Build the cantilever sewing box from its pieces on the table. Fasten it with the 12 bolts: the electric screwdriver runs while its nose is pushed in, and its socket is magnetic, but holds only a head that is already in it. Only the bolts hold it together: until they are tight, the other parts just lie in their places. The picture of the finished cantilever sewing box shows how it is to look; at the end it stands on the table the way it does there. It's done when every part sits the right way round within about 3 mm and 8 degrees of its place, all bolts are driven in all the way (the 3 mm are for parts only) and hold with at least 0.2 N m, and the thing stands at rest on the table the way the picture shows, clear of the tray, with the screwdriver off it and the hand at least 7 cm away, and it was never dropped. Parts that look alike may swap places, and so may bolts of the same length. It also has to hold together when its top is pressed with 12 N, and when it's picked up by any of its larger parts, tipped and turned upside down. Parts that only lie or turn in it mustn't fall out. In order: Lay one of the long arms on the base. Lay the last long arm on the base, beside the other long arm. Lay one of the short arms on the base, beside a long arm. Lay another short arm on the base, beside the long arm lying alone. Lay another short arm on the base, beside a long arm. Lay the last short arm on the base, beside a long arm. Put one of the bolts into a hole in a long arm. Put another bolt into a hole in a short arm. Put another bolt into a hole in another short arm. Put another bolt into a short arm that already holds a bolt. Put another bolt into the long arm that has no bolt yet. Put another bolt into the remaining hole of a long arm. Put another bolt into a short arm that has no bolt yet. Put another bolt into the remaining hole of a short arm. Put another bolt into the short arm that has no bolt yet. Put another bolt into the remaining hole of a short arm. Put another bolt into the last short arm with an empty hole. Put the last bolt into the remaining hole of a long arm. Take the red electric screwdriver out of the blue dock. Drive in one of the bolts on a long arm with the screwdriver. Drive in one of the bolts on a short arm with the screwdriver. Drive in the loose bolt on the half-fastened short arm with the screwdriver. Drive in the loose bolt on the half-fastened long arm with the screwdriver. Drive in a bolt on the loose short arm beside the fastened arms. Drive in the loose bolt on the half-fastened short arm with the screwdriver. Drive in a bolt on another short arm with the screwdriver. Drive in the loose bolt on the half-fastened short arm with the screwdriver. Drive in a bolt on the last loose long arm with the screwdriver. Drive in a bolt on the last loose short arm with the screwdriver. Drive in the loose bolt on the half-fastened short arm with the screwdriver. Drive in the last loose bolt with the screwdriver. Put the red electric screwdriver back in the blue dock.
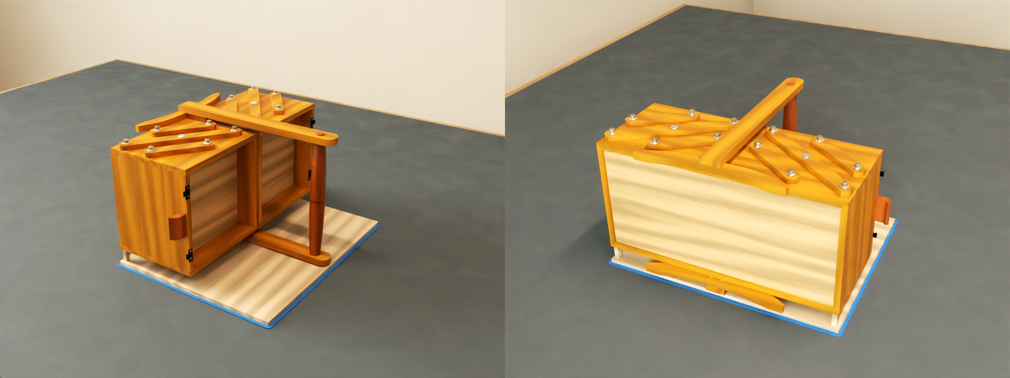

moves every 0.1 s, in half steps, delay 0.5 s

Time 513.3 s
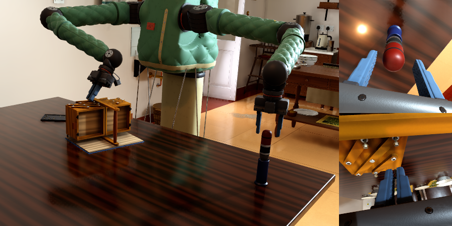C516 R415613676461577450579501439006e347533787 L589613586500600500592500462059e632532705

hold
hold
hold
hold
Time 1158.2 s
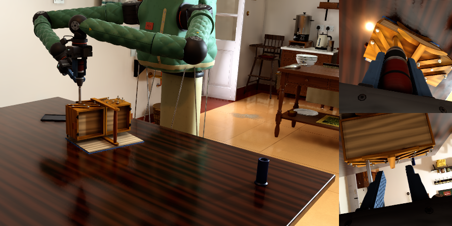C516 R395603728560556443569500573033e311542872 L402589690500600500561500579035e526551674

hold
hold
hold
hold
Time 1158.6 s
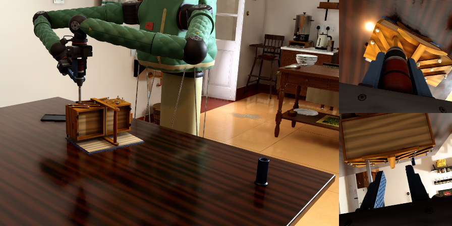C516 R395603728560556443569500573033e311542872 L402589690500600500561500579035e526551674

hold
hold
hold
hold
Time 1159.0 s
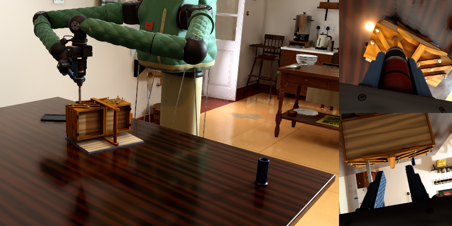C516 R395603728560556443569500573033e311542872 L402589690500600500561500579035e526551674

hold
hold
hold
hold
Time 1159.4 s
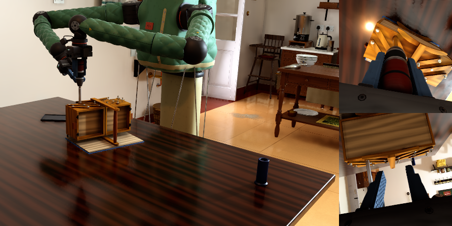C516 R395603728560556443569500573033e311542872 L402589690500600500561500579035e526551674

hold
hold
hold
hold
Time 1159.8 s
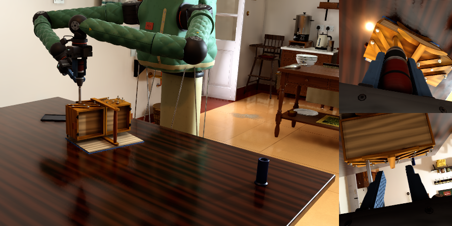C516 R395603728560556443569500573033e311542872 L402589690500600500561500579035e526551674

hold
hold
hold
hold
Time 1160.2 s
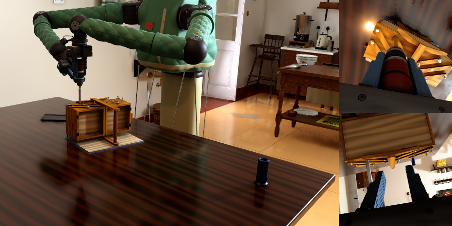C516 R395603728560556443569500573033e311542872 L402589690500600500561500579035e526551674

hold
hold
hold
hold
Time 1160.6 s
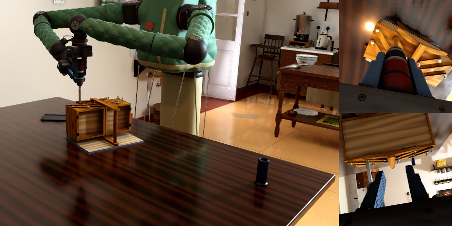C516 R395603728560556443569500573033e311542872 L402589690500600500561500579035e526551674

hold
hold
hold
hold
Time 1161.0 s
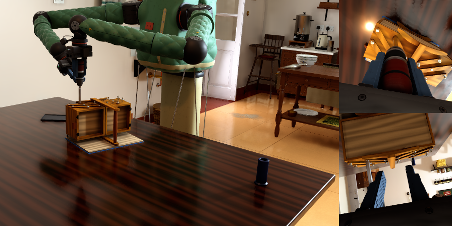C516 R395603728560556443569500573033e311542872 L402589690500600500561500579035e526551674

hold
hold
hold
hold
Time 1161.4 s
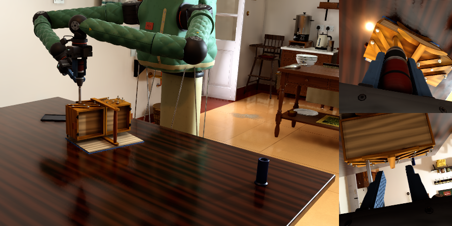C516 R395603728560556443569500573033e311542872 L402589690500600500561500579035e526551674

hold
hold
hold
hold
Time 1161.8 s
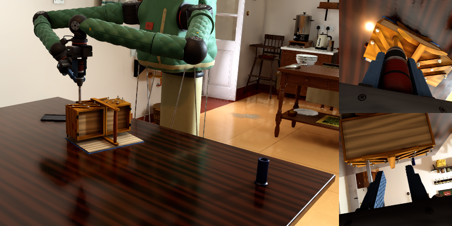C516 R395603728560556443569500573033e311542872 L402589690500600500561500579035e526551674

hold
hold
hold
hold
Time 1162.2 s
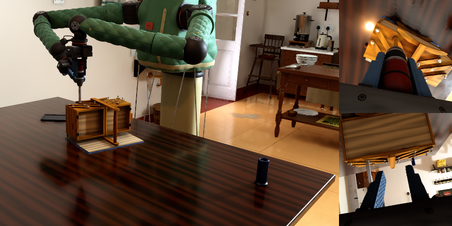C516 R395603728560556443569500573033e311542872 L402589690500600500561500579035e526551674

hold
hold
hold
hold
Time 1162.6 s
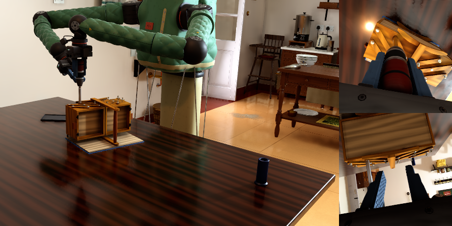C516 R395603728560556443569500573033e311542872 L402589690500600500561500579035e526551674

hold
hold
hold
hold
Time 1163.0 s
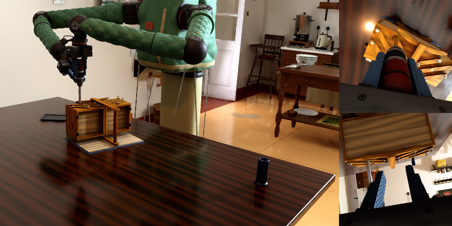C516 R395603728560556443569500573033e311542872 L402589690500600500561500579035e526551674

hold
hold
hold
hold
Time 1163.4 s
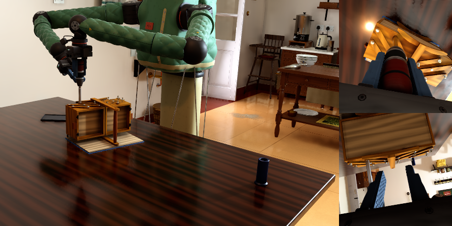C516 R395603728560556443569500573033e311542872 L402589690500600500561500579035e526551674

hold
hold
hold
hold
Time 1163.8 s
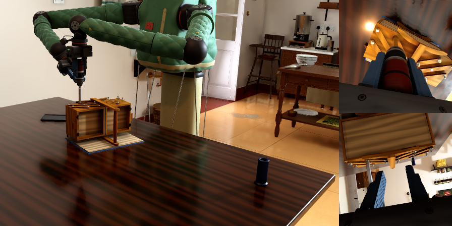C516 R395603728560556443569500573033e311542872 L402589690500600500561500579035e526551674

hold
hold
hold
hold
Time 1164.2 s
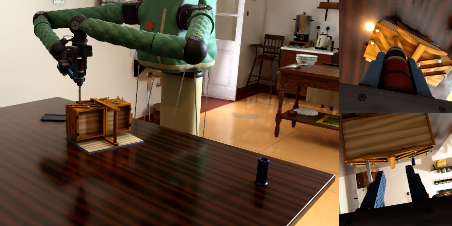C516 R395603728560556443569500573033e311542872 L402589690500600500561500579035e526551674

hold
hold
hold
hold
